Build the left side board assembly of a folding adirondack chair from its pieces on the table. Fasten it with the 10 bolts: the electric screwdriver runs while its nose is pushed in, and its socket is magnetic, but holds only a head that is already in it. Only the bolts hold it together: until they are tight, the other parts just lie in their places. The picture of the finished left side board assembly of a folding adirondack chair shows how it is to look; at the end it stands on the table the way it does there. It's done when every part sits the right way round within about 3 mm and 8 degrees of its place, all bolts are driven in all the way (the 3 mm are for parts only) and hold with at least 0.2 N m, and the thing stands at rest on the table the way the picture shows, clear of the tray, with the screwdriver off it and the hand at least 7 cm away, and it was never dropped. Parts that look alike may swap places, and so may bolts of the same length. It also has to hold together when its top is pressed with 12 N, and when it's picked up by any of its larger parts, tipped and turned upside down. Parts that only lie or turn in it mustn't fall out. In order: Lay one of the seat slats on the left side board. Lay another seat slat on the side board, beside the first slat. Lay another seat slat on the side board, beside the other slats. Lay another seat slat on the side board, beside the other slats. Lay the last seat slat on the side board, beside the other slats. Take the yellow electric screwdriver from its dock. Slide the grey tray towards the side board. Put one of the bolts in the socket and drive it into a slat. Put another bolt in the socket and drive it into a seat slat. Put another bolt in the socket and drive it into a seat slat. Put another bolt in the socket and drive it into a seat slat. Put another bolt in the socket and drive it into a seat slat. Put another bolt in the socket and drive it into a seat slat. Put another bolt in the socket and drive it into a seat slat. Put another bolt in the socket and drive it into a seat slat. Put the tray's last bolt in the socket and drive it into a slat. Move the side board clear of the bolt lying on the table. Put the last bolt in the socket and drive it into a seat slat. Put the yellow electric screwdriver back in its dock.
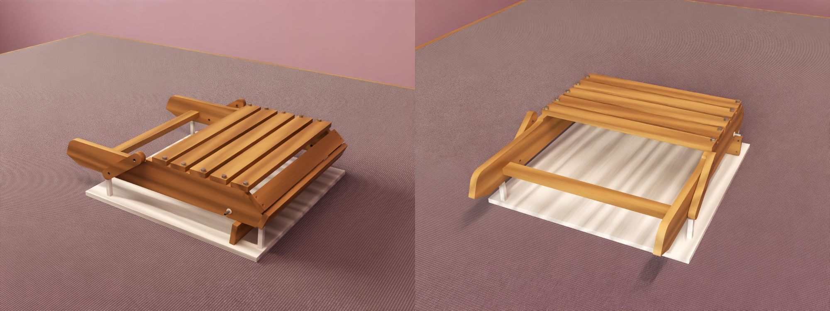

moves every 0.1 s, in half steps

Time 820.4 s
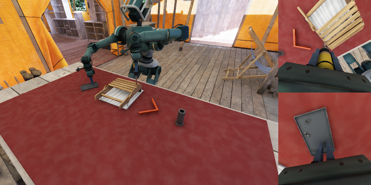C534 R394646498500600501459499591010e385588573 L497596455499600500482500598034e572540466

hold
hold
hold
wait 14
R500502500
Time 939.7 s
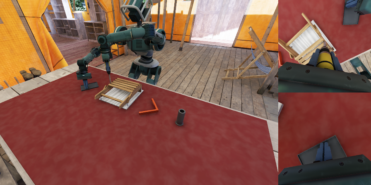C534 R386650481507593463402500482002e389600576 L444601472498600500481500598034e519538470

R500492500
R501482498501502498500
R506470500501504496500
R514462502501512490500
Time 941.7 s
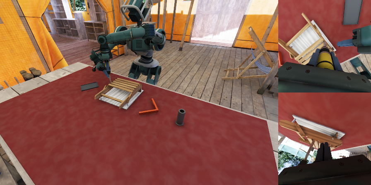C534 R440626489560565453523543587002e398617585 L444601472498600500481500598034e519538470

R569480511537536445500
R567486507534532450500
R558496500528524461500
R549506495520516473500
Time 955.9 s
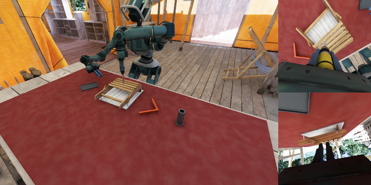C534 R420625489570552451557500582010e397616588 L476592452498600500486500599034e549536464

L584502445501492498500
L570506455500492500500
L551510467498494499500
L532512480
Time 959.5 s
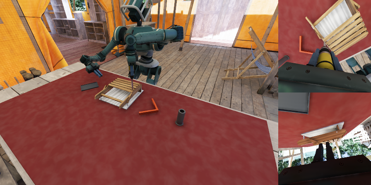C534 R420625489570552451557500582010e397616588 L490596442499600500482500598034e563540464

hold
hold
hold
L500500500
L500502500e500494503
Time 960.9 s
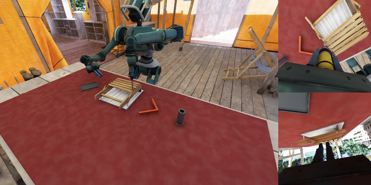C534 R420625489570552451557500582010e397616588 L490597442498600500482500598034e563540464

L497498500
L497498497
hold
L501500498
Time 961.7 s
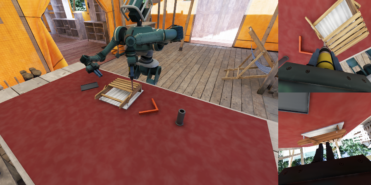C534 R420625489570552451557500582010e397616588 L490597442498600500482500598034e563540464

hold
hold
hold
L500498500
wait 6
L500500500
hold
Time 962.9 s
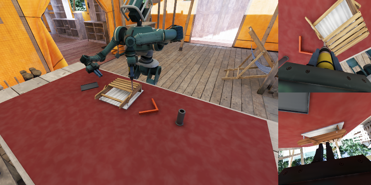C534 R420625489570552451557500582010e397616588 L490598442499600500482500598034e562540464

L502504501
L502508501
L502510501
L500508500
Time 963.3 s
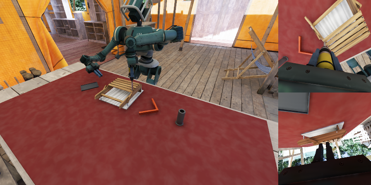C534 R420625489570552451557500582010e397616588 L490599442498600500482500598034e563541464

L500510500
L500510500
hold
L500508500
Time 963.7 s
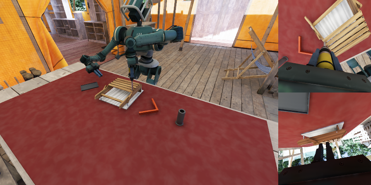C534 R420625490570552451557500582010e397616588 L490600442498600500482500598034e563541464

hold
hold
hold
hold
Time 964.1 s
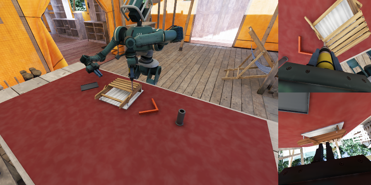C534 R420625490570552451557500582010e397616588 L490600442499600499482500598034e562541464

hold
hold
hold
hold
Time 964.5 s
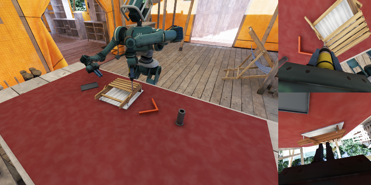C534 R420625490570552451557500582010e397616588 L490600442499600500482500598034e562541464

hold
hold
hold
hold
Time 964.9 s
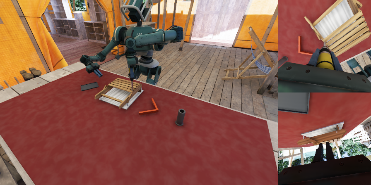C534 R420625489570552451557500582010e397616588 L490600442499600500482500598034e562541464

hold
hold
hold
hold
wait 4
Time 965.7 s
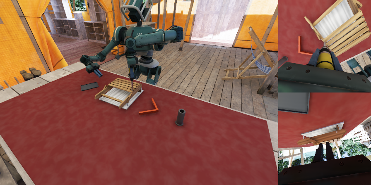C534 R420625489570552451557500582010e397616588 L490600442499600499482500598034e562541464

R504500495500500500497
R512498489 L500502500
R525496477500500500497
R541494461 L500504500
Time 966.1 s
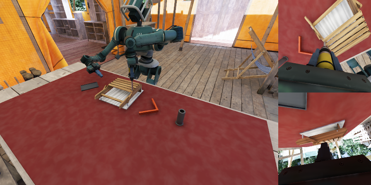C534 R424624486570552451557500582000e397617585 L490600442499600500482500598034e562541464

R557494446500500497500 L502508501
R569494438 L502512501
R577492431498500499500 L500514500
R582492428 L500514500
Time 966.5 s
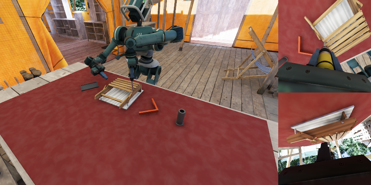C534 R439623473571551451556500583000e402617573 L490600442499600499482500598034e563541464

R577496431498500499500 L500514500
R570502439
R560512451e542502457
R548522462
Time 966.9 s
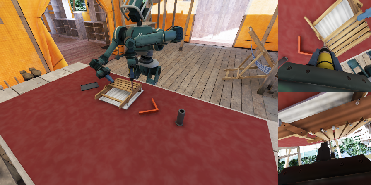C534 R453624461572550452556500583000e410616561 L490601442499600499482500598034e562541464

R533526473
R519526484
R509524492
R503520497
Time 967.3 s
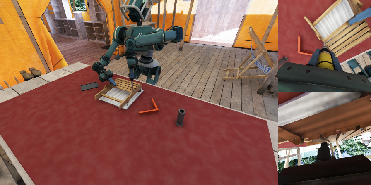C534 R456629458571550451556500583000e414617558 L490601442499600499482500598034e562541464

R501514498
R498512499
hold
R497512500
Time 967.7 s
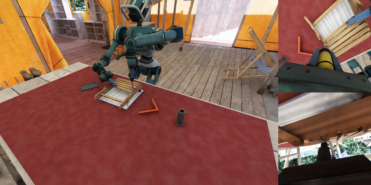C534 R456629457572549451556500583000e415617558 L490601442499600499482501598034e562541464

hold
hold
hold
hold
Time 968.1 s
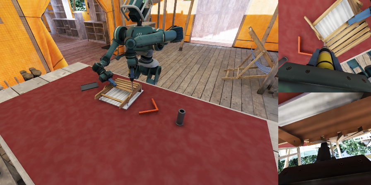C534 R456629457572549451557500583000e415617558 L490601442499600499482501598034e562541464

hold
hold
hold
hold
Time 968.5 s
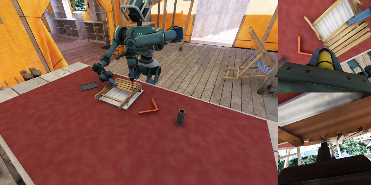C534 R456629457572549451557500582000e415617558 L490601442499600499482501598034e562541464

hold
hold
hold
hold
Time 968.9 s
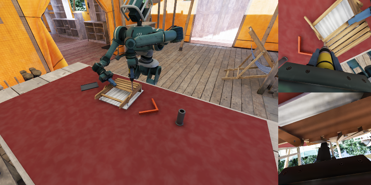C534 R456629457572549451557500582000e415617558 L490601442498600499481501598034e562541464

hold
hold
hold
hold
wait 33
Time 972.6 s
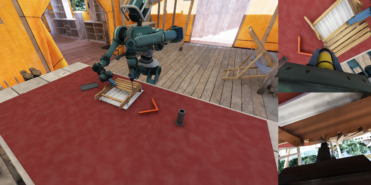C534 R456629457572549451557500582000e415617558 L490601442498600499482501598034e562541464

hold
hold
hold
hold
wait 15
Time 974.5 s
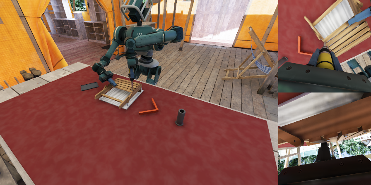C534 R456629457572549451557500582000e415617558 L490601442498600499482501598034e562541464

hold
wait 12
L500504500
L500498500
L500496500
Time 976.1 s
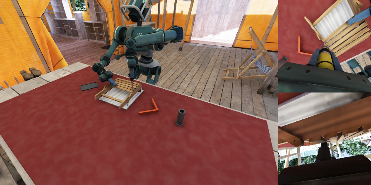C534 R456629457572549451557500582000e415617558 L490600442498600499482500598034e562541464

L500494500
L500490500
L498484499
L498482499
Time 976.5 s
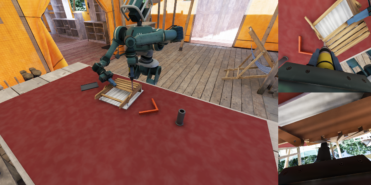C534 R456629457572549451557500582000e415617558 L490598442498600500482500598034e563541464

L500484500
R499508502 L512482502
R497504503 L525478508
R495492506 L544478513
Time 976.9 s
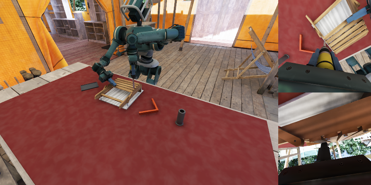C534 R456629458572550451557500582000e415617558 L493595443498600500482500598034e565540465

R488480511502500501530 L561478518
R473464519 L577482521
R458460530 L587484524
R452460535498498506500 L591486525501500498500
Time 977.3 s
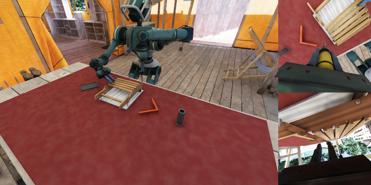C534 R450622462571550451557500582025e410616561 L510591447498600500482500598034e580542469

R454466532494494513500 L593488527e581526540
R473478522488488527500 L584490524
R495490512482482540500 L573492520
R517500501479476550500 L551494514
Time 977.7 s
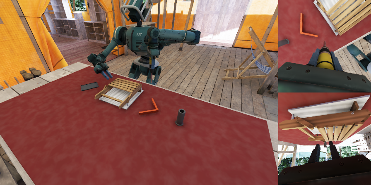C534 R446618466563561452546520586030e404612563 L527589452499600500482500598034e595549477

R529508493478470557500 L532496509
R536510491478466560500 L513498503
R536510491481464560500
R536508491484462560500
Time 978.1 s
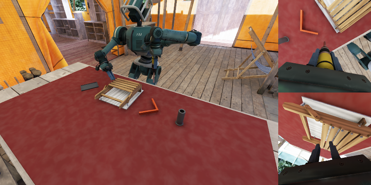C534 R453620465545578456509545589030e404606556 L529589452499600500482500598034e598551479

R536508491486460559500
R537510490489458559500
R537512490492456559500
R539510491495454559500
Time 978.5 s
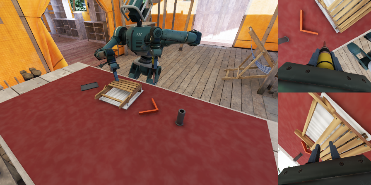C534 R461622462521589461462545581030e408596546 L529589452499600500482500598034e598551479

R538508493499454557500
R536508494503454555500
R532506493507454553500
R532502493508456549500
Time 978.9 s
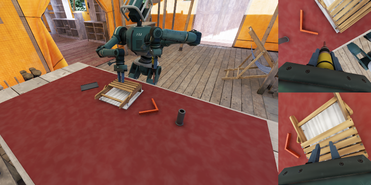C534 R469624461497594467424519562030e418586535 L529589452499600500482500598034e598551479

R528500492509464542500
R520500496508474531500
R511500496506484518500
R506502500502492507500
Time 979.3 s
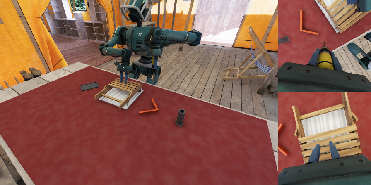C534 R472624460484594471412500548030e427580529 L529589452499600500482500598034e598551479

R502500501500498503500
R500500500
hold
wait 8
B501501500
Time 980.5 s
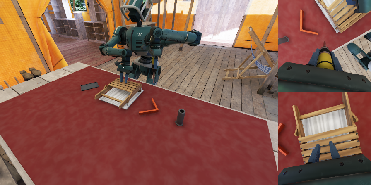C534 R473624460483594470412500548030e428580529 L529589452499600500482500598034e598551479

B505506500
B512513500
L501500498 B519521500
B524527500
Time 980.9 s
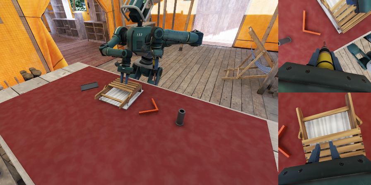C534 R474624454484594470412500548030e429580523 L531589446499600500482500598034e600551472

B527532500
B529534500
B529533500
B527530500
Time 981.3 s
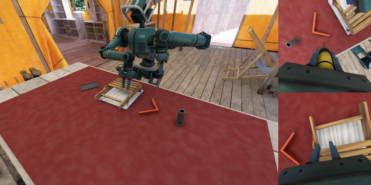C534 R479624436483594470412500548030e434580505 L535589429499600500482500598034e604551455

B522525499
B516518499
B510511500
hold
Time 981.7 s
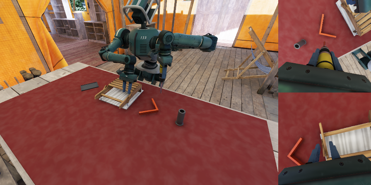C534 R481624425483594471412500548030e437580494 L538590418499600500482499598034e607551444

hold
R500498503
hold
hold
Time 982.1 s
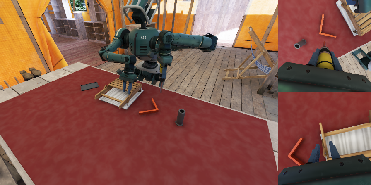C534 R481624426483594470412500548030e436580494 L538589418499600500482500598034e607551444

hold
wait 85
R498504499
R498510496
R496520492
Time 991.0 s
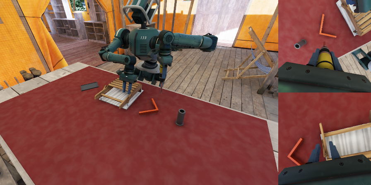C534 R481625425483594470412500548030e437580494 L538589418499600500482500598034e607551444

R496530489
R498534487
R498534487500498500500
R498528490
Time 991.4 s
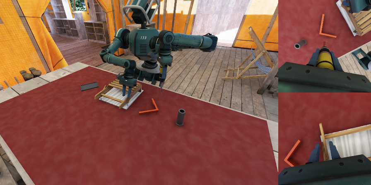C534 R480632422484594471412500548030e438583494 L538589418499600500482500598034e607551444

R496524492
R497520495
R498518496
R498512496
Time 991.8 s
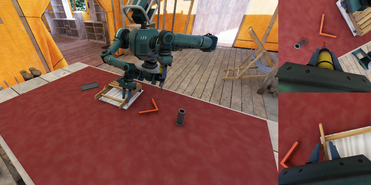C534 R480636421484594470412499547030e439585494 L538589418499600500482500598034e607551444

R500506497
R500502500
hold
R500500500500500500470
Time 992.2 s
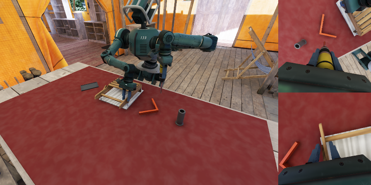C534 R480637421484594470412500547030e439585495 L538589418499600500482500598034e607551444

hold
hold
hold
hold
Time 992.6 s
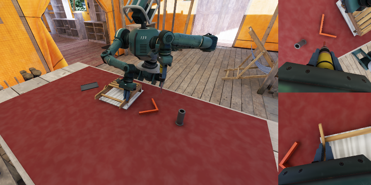C534 R480637421484594470412499547008e439585494 L538589418499600500482500598034e607551444

hold
hold
hold
hold
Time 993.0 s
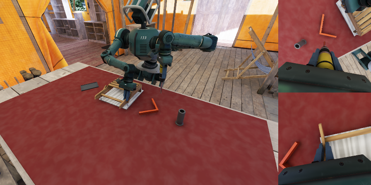C534 R480637421484594470412499547008e439585494 L538589418499600500482500598034e607551444

hold
hold
hold
hold
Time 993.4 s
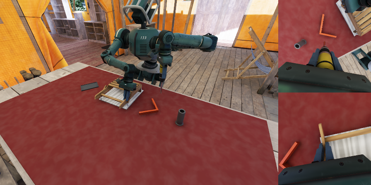C534 R480637421484594470412499547008e439585494 L538589418499600500482500598034e607551444

hold
hold
hold
hold
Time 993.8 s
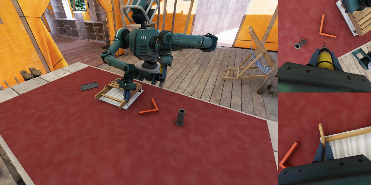C534 R480637421484594470412499547008e439585494 L538589418499600500482500598034e607551444

hold
hold
hold
hold
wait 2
